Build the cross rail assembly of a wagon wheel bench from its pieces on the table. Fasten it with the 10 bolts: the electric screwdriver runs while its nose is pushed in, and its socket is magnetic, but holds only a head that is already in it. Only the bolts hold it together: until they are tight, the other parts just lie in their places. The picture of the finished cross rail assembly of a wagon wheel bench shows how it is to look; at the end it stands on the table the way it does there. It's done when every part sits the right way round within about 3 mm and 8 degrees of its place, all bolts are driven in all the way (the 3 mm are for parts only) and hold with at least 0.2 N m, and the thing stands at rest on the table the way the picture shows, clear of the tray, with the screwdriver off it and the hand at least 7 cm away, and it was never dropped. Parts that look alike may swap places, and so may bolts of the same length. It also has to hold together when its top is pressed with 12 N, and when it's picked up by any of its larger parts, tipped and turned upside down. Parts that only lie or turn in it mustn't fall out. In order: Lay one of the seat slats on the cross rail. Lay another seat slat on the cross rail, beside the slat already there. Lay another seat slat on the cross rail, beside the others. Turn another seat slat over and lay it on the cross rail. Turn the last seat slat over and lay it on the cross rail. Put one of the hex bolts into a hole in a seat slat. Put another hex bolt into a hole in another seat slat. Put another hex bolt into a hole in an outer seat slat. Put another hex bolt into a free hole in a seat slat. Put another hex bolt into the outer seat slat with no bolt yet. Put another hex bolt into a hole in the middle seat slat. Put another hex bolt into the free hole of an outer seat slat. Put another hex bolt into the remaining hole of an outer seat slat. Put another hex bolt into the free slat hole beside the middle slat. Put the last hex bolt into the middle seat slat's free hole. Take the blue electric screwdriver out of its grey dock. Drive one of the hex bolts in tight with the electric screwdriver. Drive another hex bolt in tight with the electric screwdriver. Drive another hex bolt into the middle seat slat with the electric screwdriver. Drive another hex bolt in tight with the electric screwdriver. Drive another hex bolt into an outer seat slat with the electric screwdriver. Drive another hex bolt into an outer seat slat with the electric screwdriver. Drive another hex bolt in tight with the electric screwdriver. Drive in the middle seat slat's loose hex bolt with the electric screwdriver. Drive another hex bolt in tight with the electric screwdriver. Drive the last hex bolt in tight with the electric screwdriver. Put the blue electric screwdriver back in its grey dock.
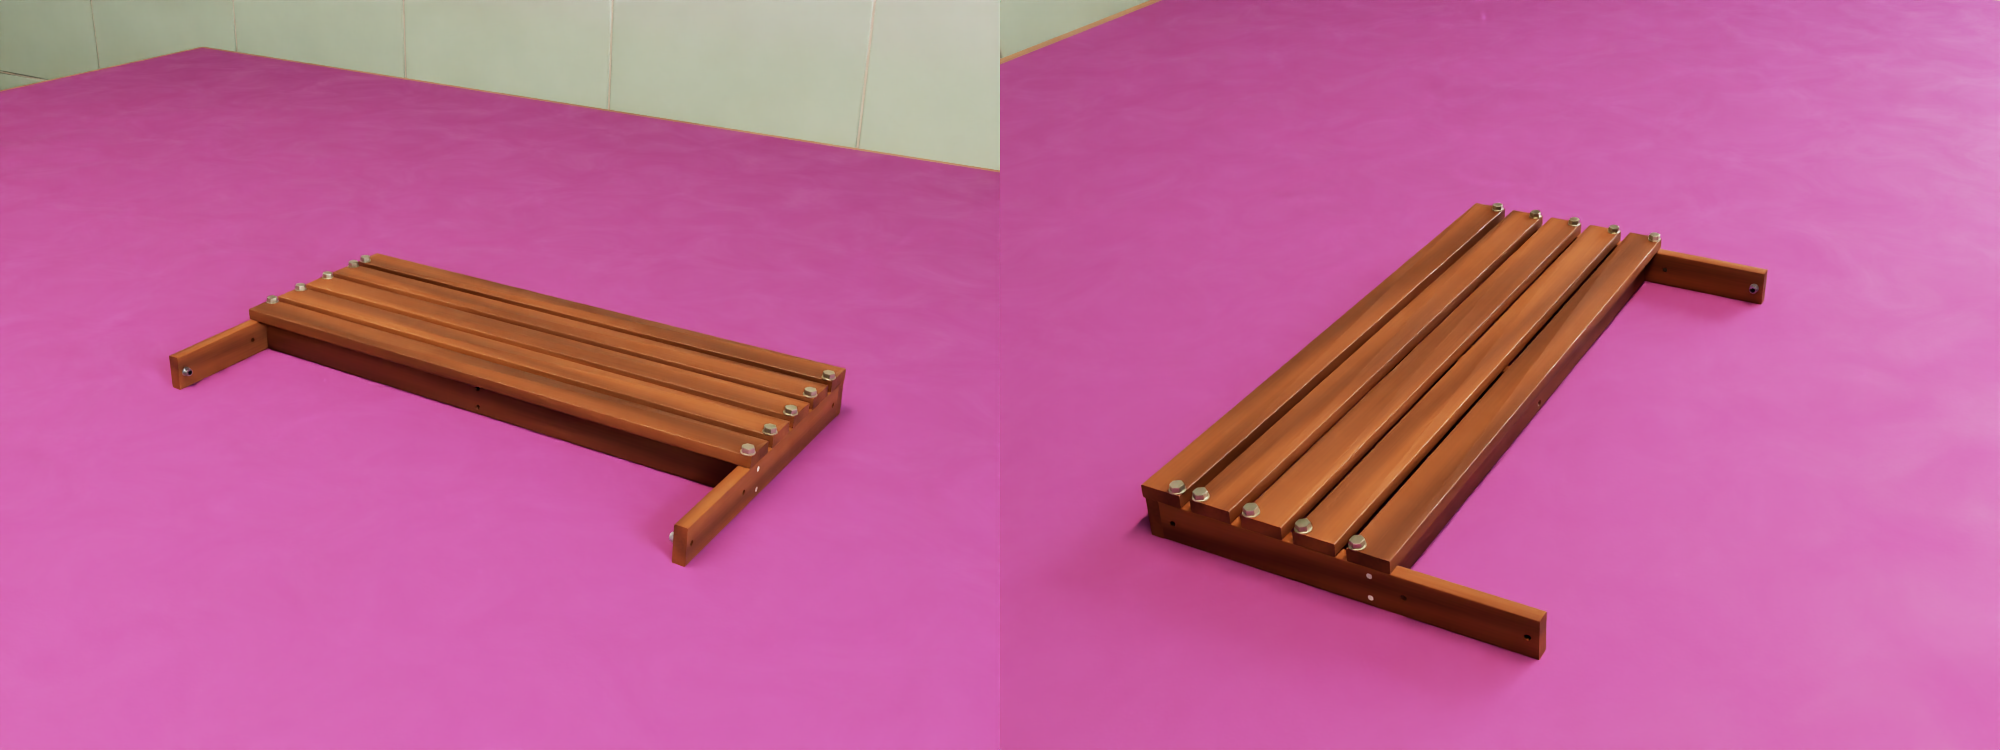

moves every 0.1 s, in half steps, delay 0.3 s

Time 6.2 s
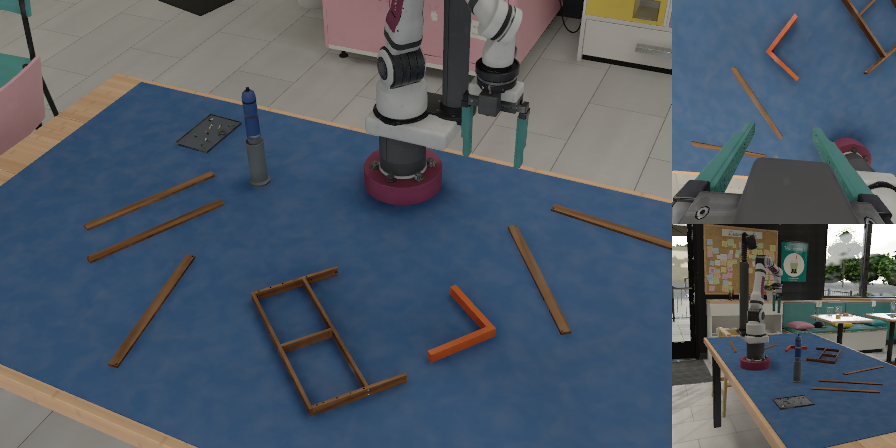C538 R555713566501600501411501546080

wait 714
R496502498500500500460
R488508494500502500460
R474518488500506500460
R456528480500512500500
R440540472500516500461
R430550466500518502500
R422554464498518502500
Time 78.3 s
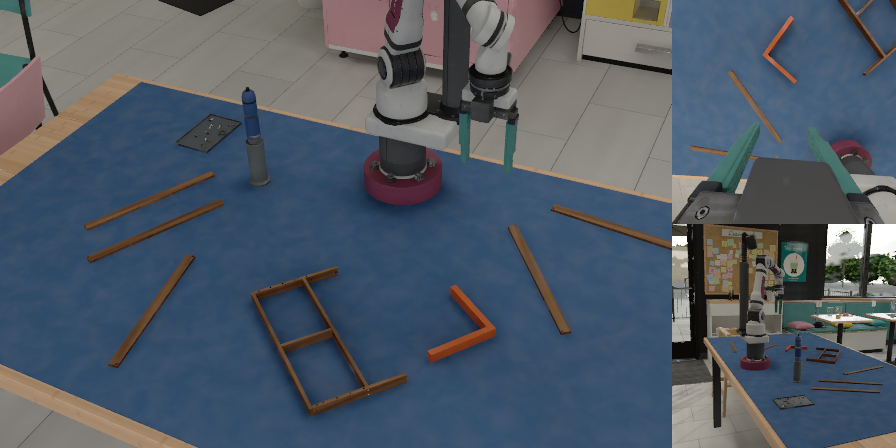C538 R549717563502600501413501550051

R418554464498520502500
R418554462498520502500
R418554462498520502500
R416554462498520502500
R418554462498520502500
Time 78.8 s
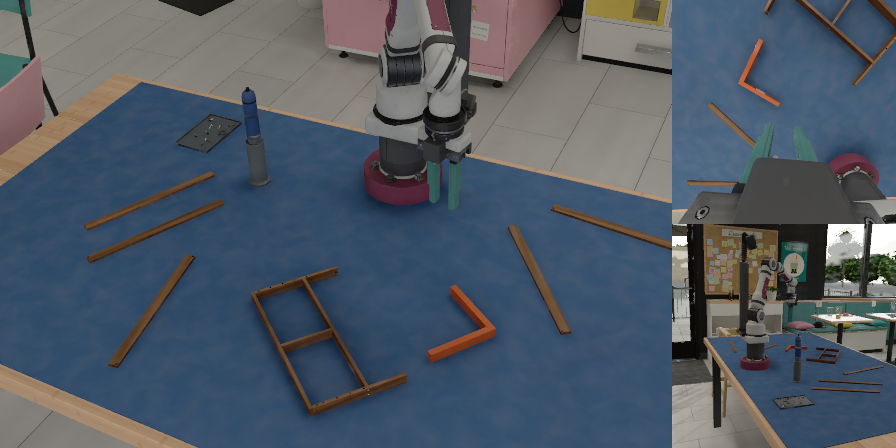C538 R529731553502600501423501564027

R418556462498520502500
R418556462498520504500
R416556462498520504500
R416554464498520502500
R416556464498520502500
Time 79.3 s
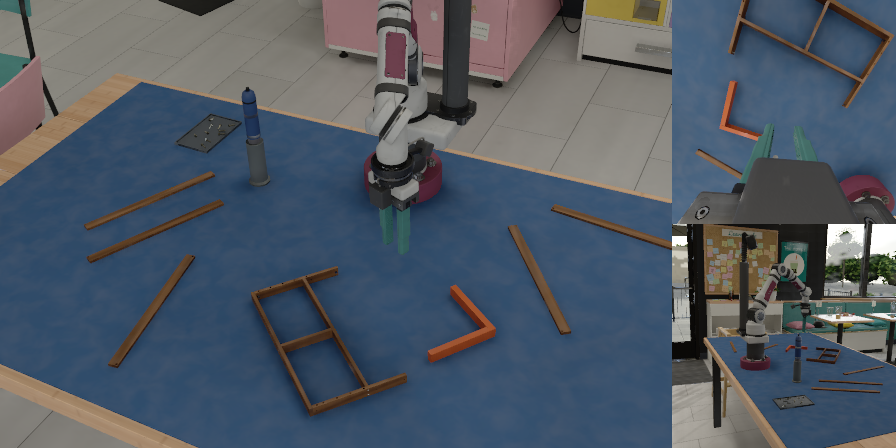C538 R508746543502600501436501577027

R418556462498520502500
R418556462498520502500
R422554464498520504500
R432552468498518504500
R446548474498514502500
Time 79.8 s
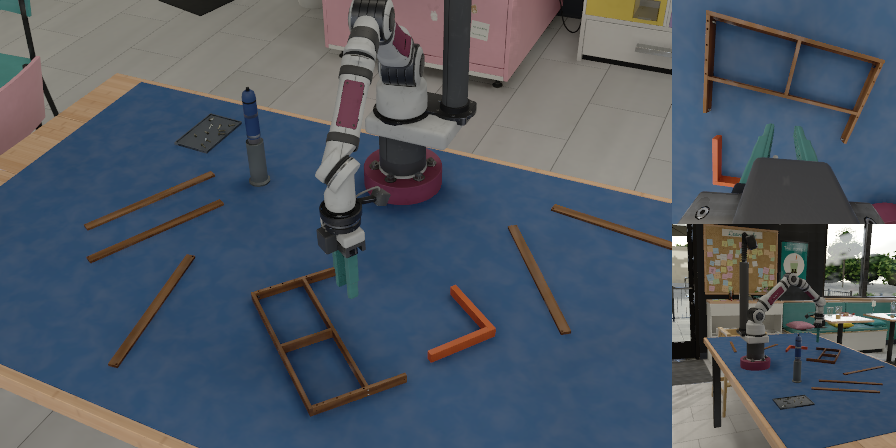C538 R486760533502600501452500588027

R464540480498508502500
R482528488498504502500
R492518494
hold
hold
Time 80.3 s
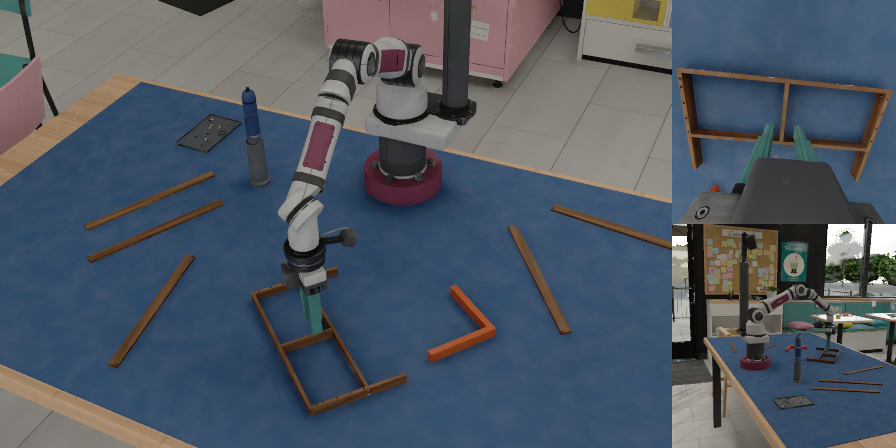C538 R474772527502600501462500592027

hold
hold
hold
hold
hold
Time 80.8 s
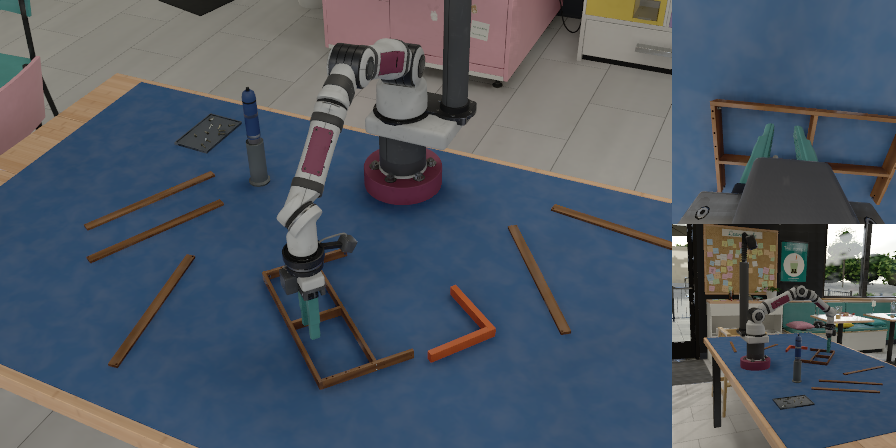C538 R473773527501600500462500592027

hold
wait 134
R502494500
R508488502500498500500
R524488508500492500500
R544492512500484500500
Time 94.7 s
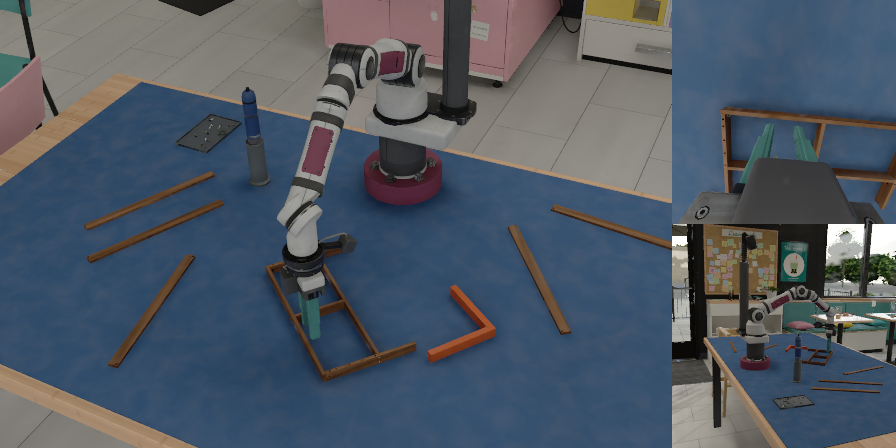C538 R474772527501600500462500592027

R568494518500476500500
R586496526500470500500
R596496530500464498500
R600496532502462498500
R600498532502464498500
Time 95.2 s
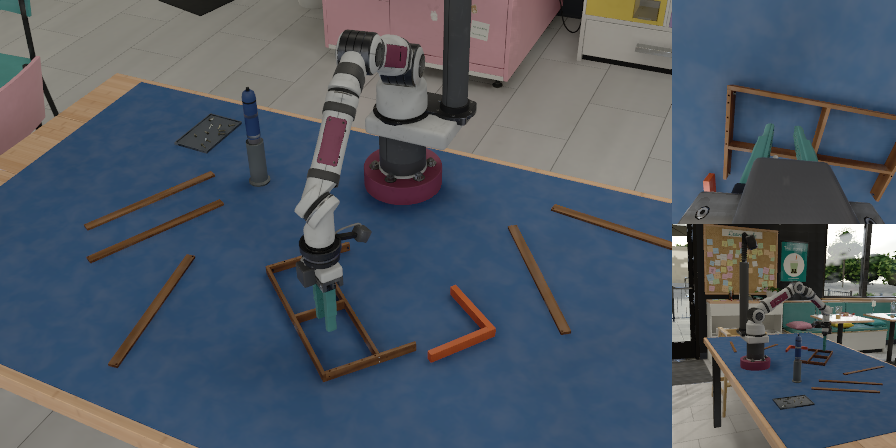C538 R487770531500600500447501585027

R604498532502464498500
R604498532502464498500
R604500532500462498500
R604502532500462498500
R606502532502464498500
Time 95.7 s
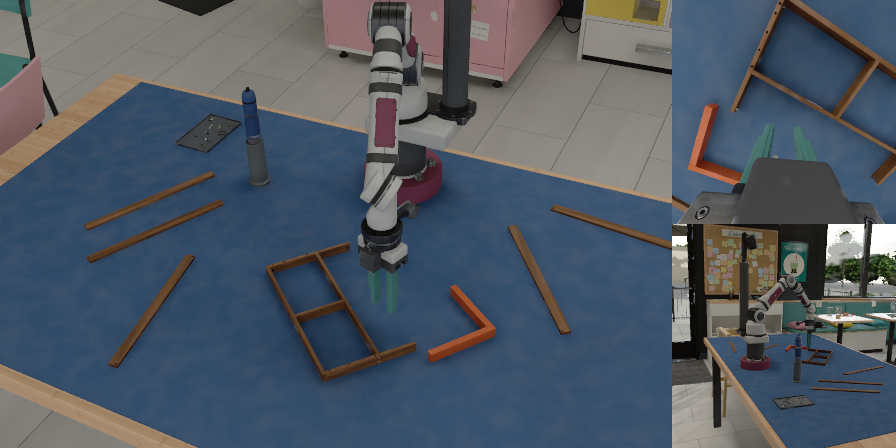C538 R511770539500600500424500565027

R602504530502464498500
R602506532502464498500
R602506532502464498500
R604506532502462498500
R604508530500462496500
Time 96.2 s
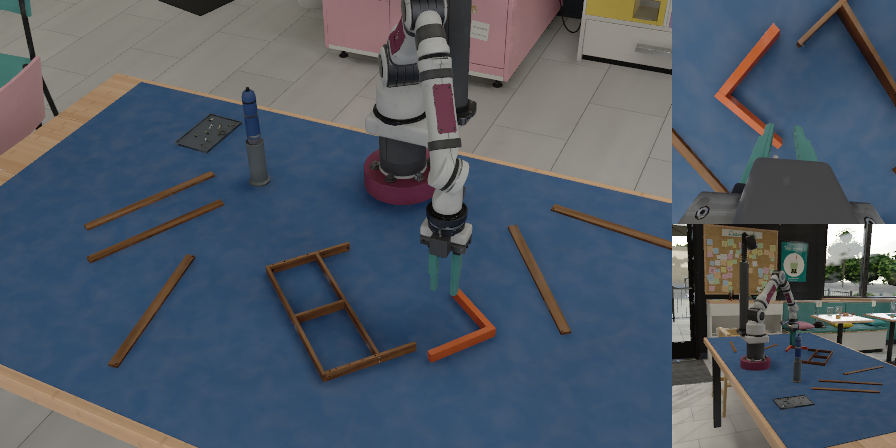C538 R538770548500600500407500536027

R604508530500464496500
R600510530502466498500
R590512528502468498500
R572520522500474498500
R552524514500480498500
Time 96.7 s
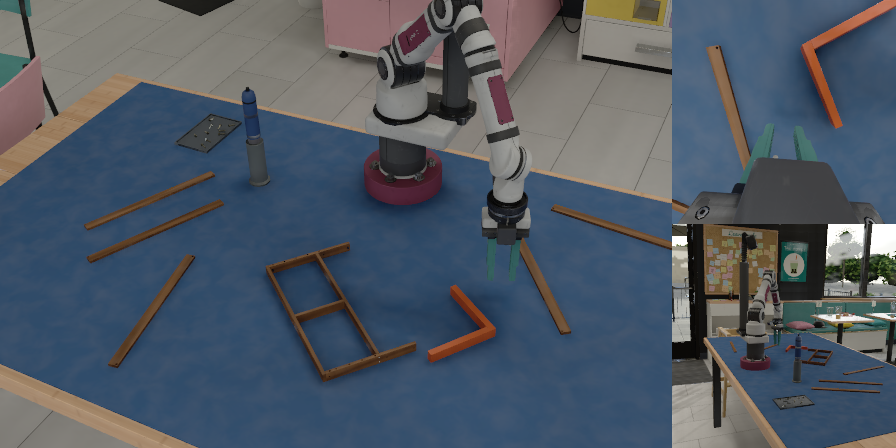C538 R568772558500600500400500500027

R530522508
R514518504500496496500
R504510500500498498500
hold
hold
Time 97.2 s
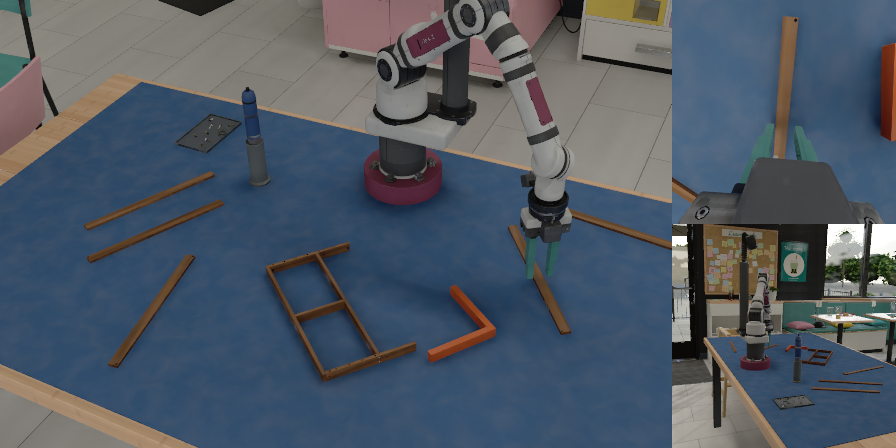C538 R580777562500600501401500485027

hold
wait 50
R500502500
R500506502
R500510502
R500510500500500500473
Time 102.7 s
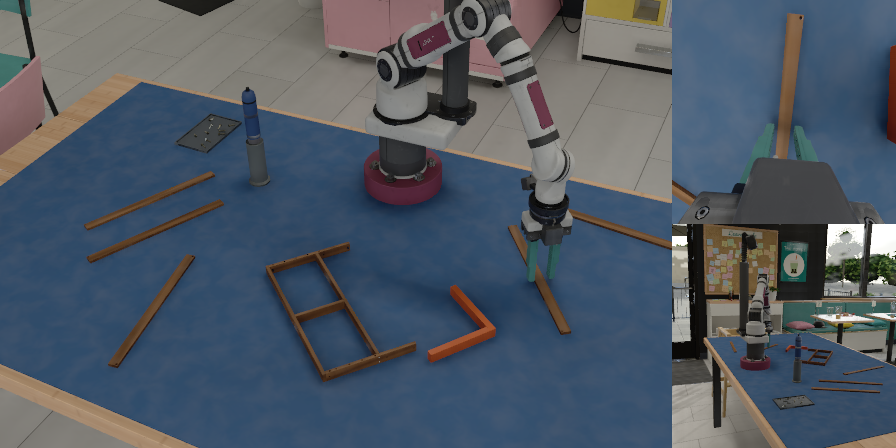C538 R580778562500600501401501485027

R500508500
hold
hold
hold
hold
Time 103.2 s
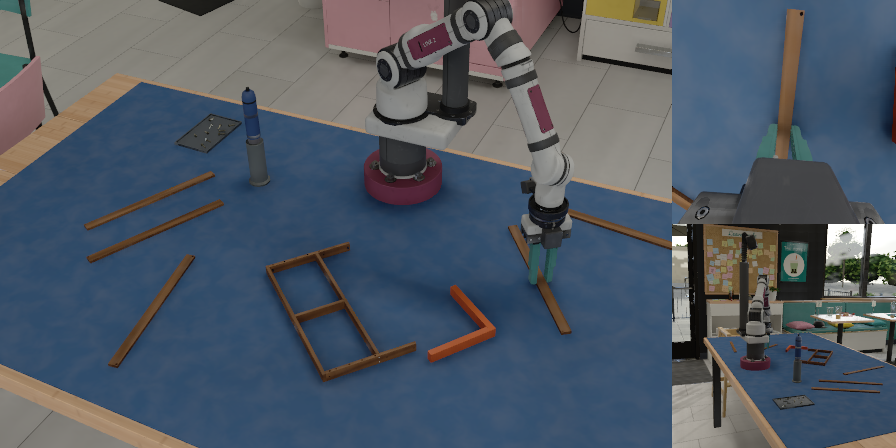C538 R580780562500600501401501485017

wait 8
R500498500
R500486500
R500470498
R496454498
R488450498
R470464496502496500500
R446482492502492500500
R422492488500490500500
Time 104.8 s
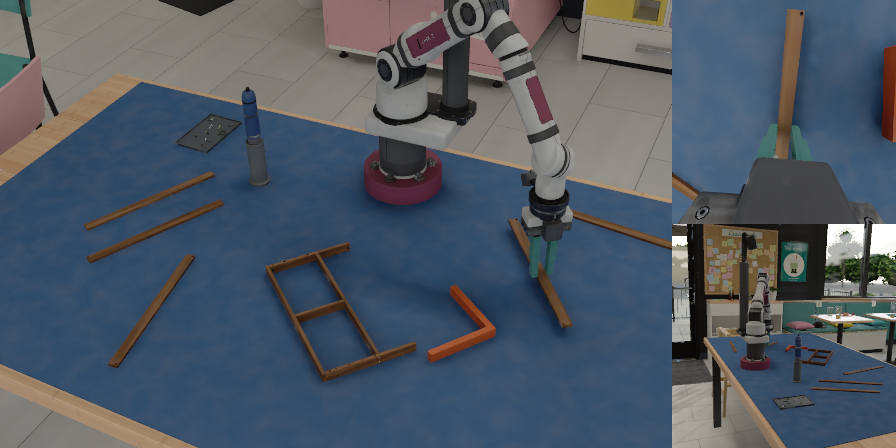C538 R579773561501600500401501485017

R404496486500488502500
R392498484500488504500
R390500483500488504500
R390502483500486502500
R390502483500486502500
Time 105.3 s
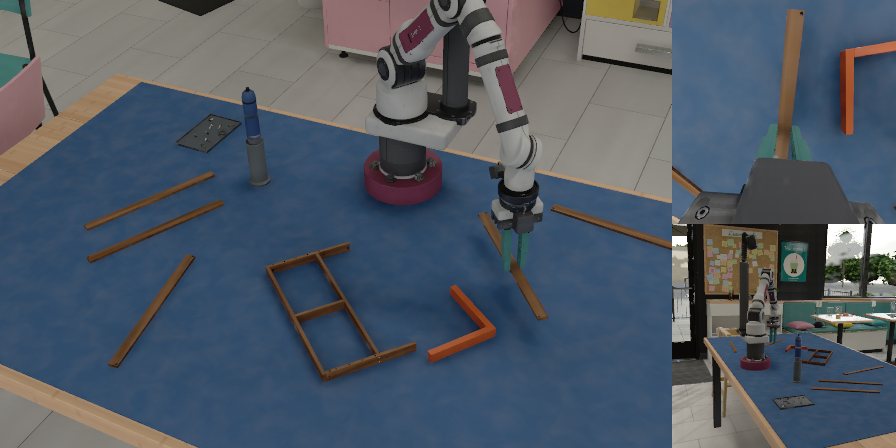C538 R558769558502600501403502475017

R390500485500486504500
R388500485500488504500
R388502483
R390502483
R390500483500498504500
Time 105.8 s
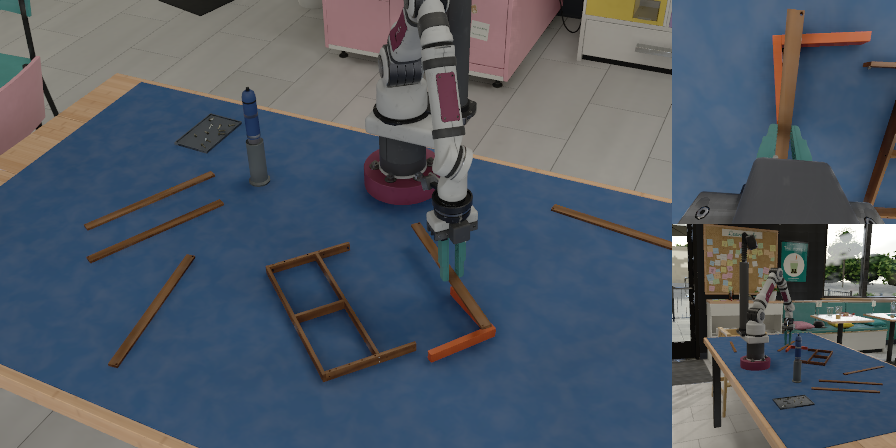C538 R529769553502600501407502464017

R388498483
R394500484
R408504486
R434512490
R456520492
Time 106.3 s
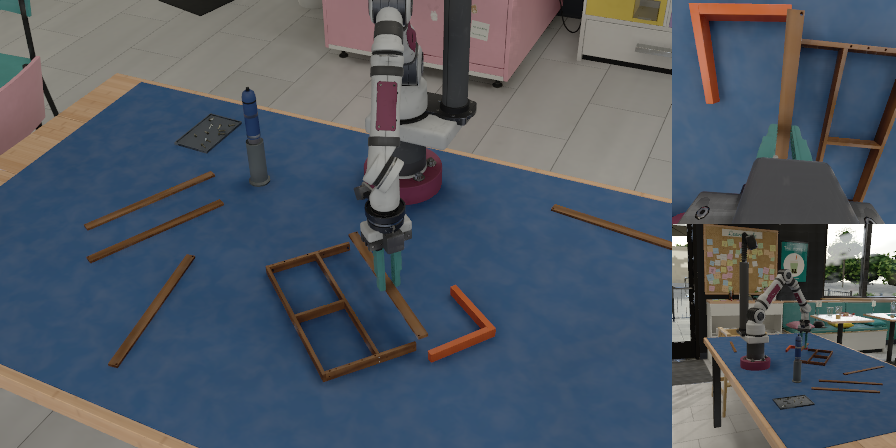C538 R500769548501600502407502462017

R478522494
R492516498
hold
R500502500
hold
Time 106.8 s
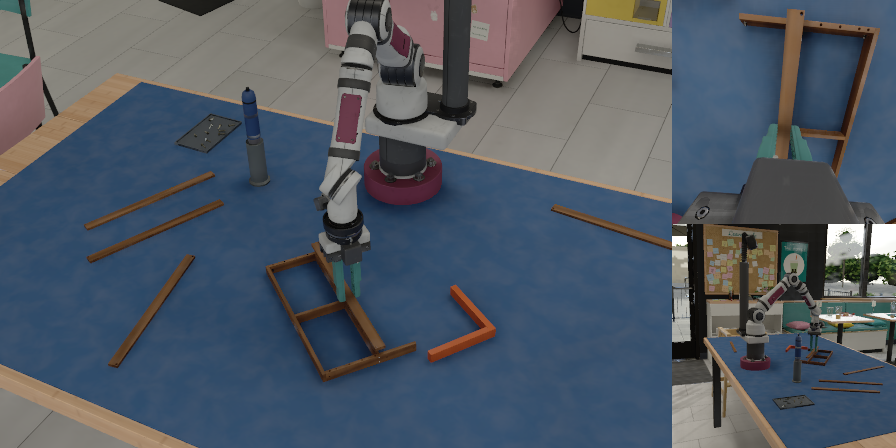C538 R490773547500600501407501462017

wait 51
R500502500
R500504500498500500500
R500508500498500502500
R500508500
R500508500
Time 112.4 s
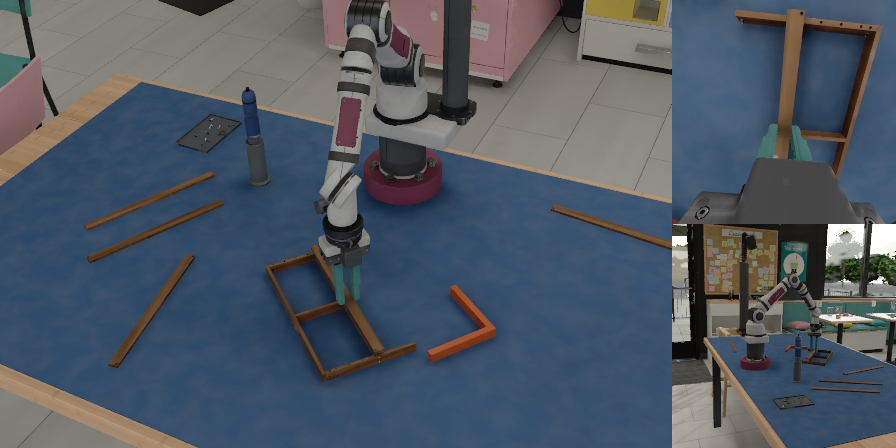C538 R490774547500600501407500462017

R500506500
R500504500
hold
R500500500500500500514
R500500500500500500505
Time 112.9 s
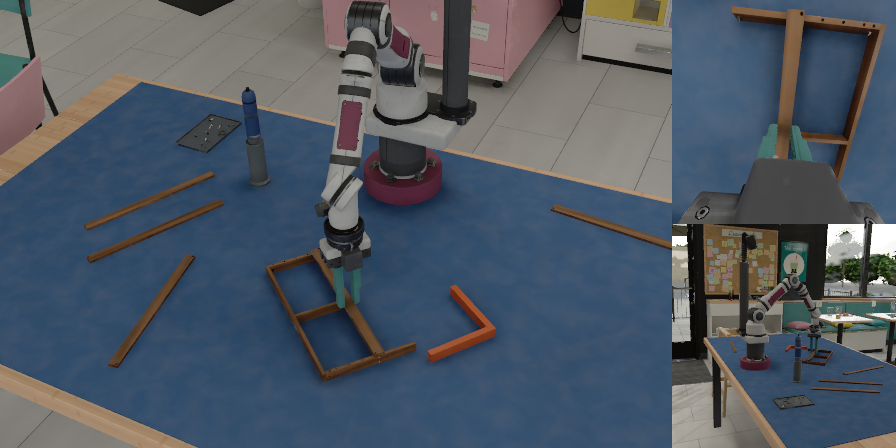C538 R490775546499600500407499462017

hold
hold
hold
hold
hold
hold
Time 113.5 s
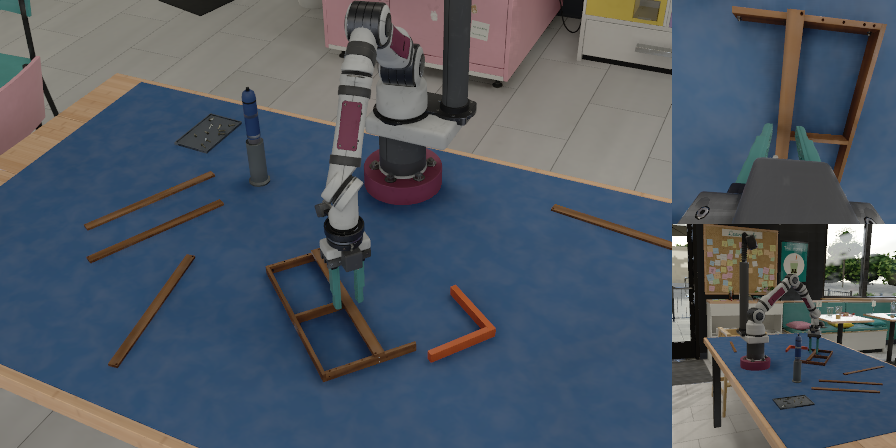C538 R490775546499600500407499462031

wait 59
R500490500
R500478500
R494470504
R484470512
R466480526
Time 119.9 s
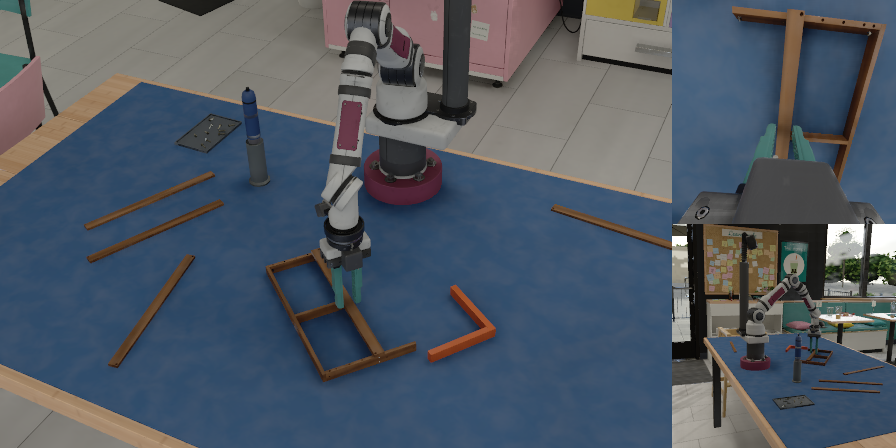C538 R490773546499600500407499462022

R448490538
R432496552
R420498560500500500504
R412500564
R410500564
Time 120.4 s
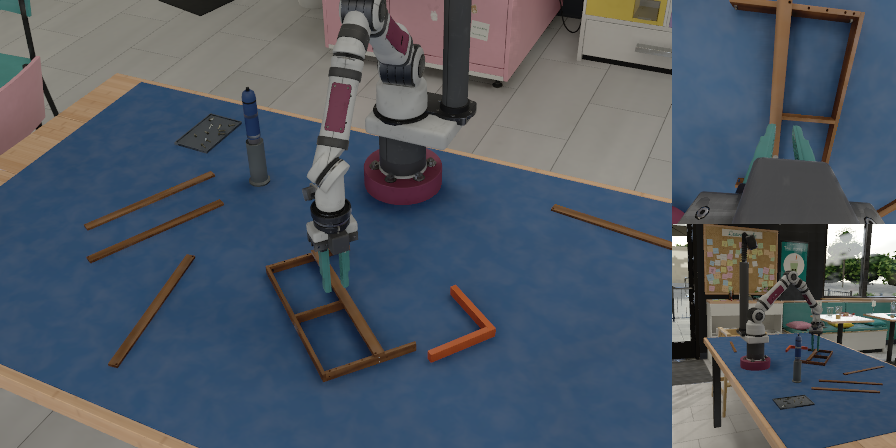C538 R479768554500600500407500462022

R412500564
R412500564502504502500
R410502564502518502500
R410504564502536502500
R410504566502550502500
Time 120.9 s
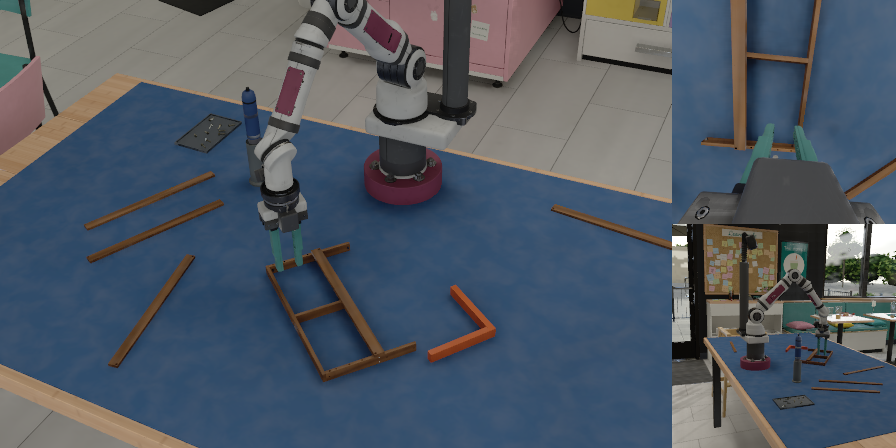C538 R455768571501600499407500463026

R408504564502556502500
R410506564502558502500
R412508564502560502500
R412508562502560502500
R412508562502560502500
